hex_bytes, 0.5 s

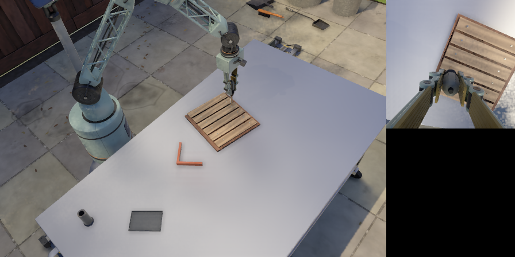R 73 1239 1246, 1 100 -1, -66 0 -75, 30. Base. Camera 1404, -8 78 62, 99 10 0

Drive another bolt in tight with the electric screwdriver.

80780C861800800800EA3800800800
